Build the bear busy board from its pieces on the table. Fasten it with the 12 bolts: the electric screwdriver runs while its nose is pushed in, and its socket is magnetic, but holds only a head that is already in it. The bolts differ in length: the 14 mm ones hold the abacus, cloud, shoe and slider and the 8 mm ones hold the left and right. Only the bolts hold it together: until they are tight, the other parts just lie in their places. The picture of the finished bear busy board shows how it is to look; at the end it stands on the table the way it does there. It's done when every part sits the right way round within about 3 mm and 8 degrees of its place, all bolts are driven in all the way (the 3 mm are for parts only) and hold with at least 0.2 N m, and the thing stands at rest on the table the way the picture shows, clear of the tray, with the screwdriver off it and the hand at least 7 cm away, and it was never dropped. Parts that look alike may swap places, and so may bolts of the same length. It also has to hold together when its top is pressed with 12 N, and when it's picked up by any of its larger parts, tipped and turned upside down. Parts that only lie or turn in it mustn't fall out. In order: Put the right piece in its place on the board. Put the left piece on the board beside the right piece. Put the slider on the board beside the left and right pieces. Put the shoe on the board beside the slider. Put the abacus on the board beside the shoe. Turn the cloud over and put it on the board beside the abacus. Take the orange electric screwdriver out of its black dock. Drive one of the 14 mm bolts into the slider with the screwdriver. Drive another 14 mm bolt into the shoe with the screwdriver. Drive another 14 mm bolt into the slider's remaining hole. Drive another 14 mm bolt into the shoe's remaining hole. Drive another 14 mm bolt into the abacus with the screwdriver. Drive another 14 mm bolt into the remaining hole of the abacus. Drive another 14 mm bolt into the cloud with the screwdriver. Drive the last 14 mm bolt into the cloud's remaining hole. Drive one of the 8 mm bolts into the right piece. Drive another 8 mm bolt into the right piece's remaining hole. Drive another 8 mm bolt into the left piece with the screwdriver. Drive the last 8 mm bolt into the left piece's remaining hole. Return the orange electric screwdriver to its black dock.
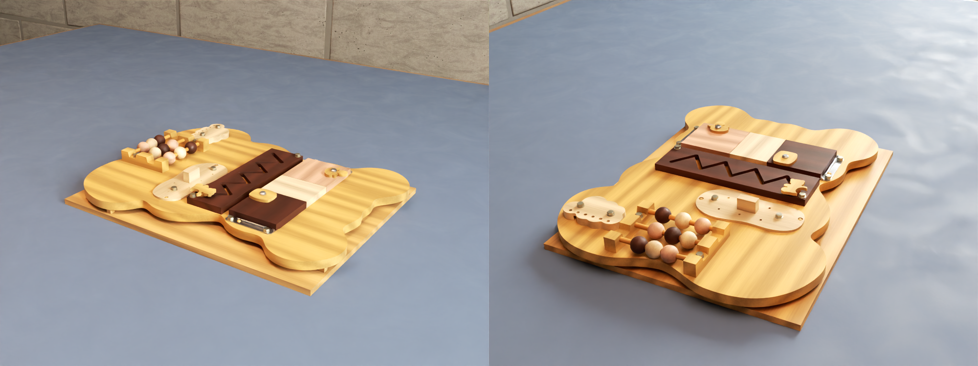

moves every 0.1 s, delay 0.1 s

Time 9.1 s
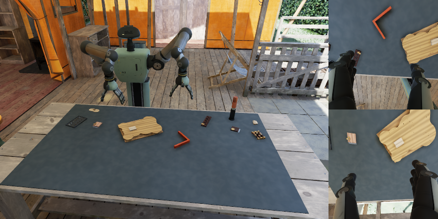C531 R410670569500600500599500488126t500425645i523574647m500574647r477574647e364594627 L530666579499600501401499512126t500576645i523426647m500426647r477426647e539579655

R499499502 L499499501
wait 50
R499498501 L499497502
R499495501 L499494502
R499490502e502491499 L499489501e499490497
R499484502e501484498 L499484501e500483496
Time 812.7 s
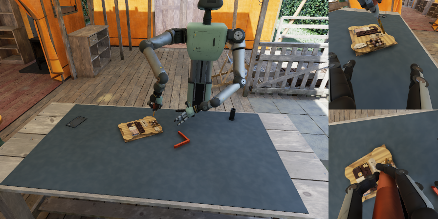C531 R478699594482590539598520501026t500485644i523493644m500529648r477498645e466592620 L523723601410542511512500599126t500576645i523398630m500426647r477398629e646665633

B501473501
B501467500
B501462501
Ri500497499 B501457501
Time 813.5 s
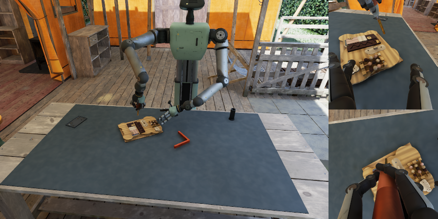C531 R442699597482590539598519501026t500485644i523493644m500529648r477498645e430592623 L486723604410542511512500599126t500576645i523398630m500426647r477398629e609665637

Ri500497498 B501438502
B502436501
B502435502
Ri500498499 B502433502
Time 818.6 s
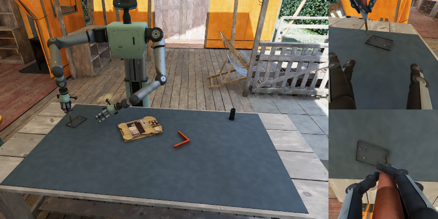C531 R315706597496600504494504400026t500485644i523493644m500529648r477498645e295595653 L371723612410542509510500600126t500576645i523398630m500426647r477398629e494665648

hold
hold
hold
hold
hold
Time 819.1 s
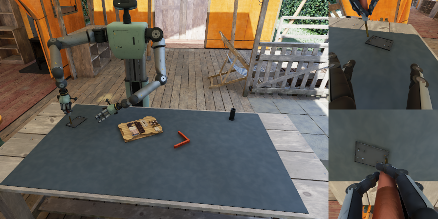C531 R315708597496600504493504400026t500485644i523493644m500529648r477498645e295596653 L371723612410542509510500600126t500576645i523398630m500426647r477398629e494665648

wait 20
Rt500524487
hold
hold
hold
hold
hold
hold
hold
hold
hold
hold
hold
hold
hold
hold
hold
R502499501
R504501502r500499500
R505503503
R506505503501499500500
R506506504r500498499
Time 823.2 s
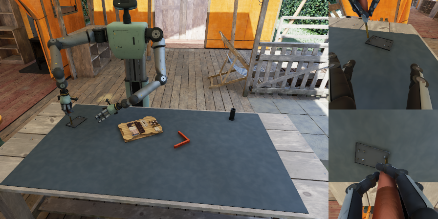C531 R316709598496600504493504400026t500485644i523493644m500529648r477499646e296597652 L371723612410542509510500600126t500576645i523398630m500426647r477398629e494665648

R505505503
R503503502
R501501501
hold
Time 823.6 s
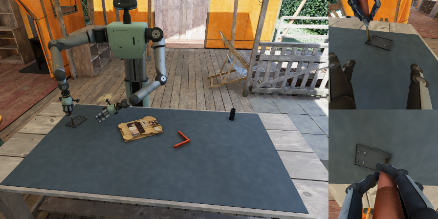C531 R318712598496600505494505400026t500485644i523493644m500529648r477498645e297598651 L371723612410542509510500600126t500576645i523398630m500426647r477398629e494665648

Rr500499500
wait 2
Rr500498499
R501498501
hold
R501499501
R501500501
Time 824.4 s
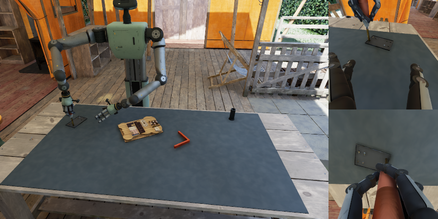C531 R317713598496600505494505400026t500485644i523493644m500529648r477498645e297598651 L371723612410542509510500600126t500576645i523398630m500426647r477398629e494665648

hold
hold
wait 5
R501499502500496500500
R501499502500489500500
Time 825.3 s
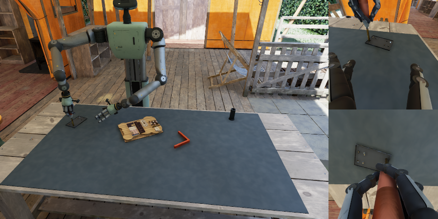C531 R317713598496600505495505400026t500485644i523493644m500529648r477498645e297599651 L371723612410542509510500600126t500576645i523398630m500426647r477398629e494665648

R501499502500480500500r500499500
R501499501500473500500e502494496
R501499500500468500500
R501499500500465500500
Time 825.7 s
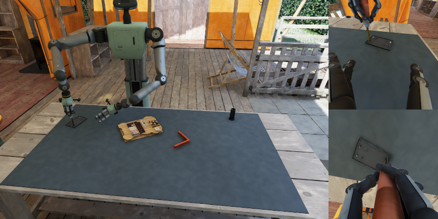C531 R317713599495600504528505404026t500485644i523493644m500529648r477498645e297596650 L371723613410542509510500600126t500576645i523398630m500426647r477398629e494665648

R500499500500464500500r500498499
R500499501500464500500
R500499500500463500500
R501499500500464500500
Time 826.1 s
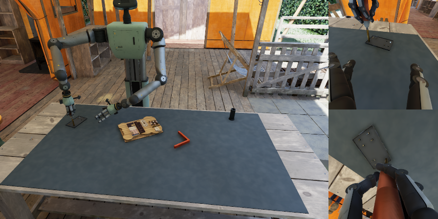C531 R317713598494600501574505433026t500485644i523493644m500529648r477498645e296595651 L371723613410542509510500600126t500576645i523398630m500426647r477398629e494665648

R501499500500464500500r500499500
R502499499500463500500
R503499499500463500500e499502501
R503499499500464500500 Le499500499
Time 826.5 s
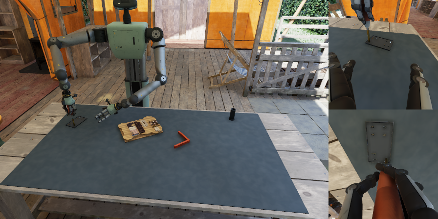C531 R317713597495600497598505483026t500485644i523493644m500529648r477498646e296594652 L371723613410542509510500600126t500576645i523398630m500426647r477398629e494665648

R503499499500464500500r500498499e500502501
R503499498500463500500
R503499499500463500500e499504502
R504499499500464500500
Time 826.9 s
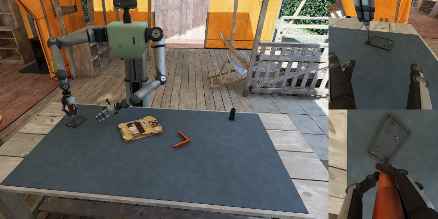C531 R318713596497600495593505538026t500485644i523493644m500529648r477498645e295594653 L371723613410542509510500600126t500576645i523398630m500426647r477398629e494664648

R504499498500470500500
R505499497499477500500r500499500
R504499496499486500500
R504499495500496500500
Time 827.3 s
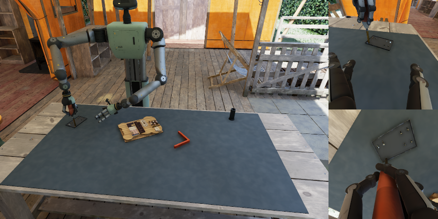C531 R320713595499600494570505572026t500485644i523493644m500529648r477498645e296594652 L371723613410542509510500600126t500576645i523398630m500426647r477398629e494664648

R505499494500503500500r500498499
R507500496499507500500t500524488
R506500498499506499500
R505500499499504499500
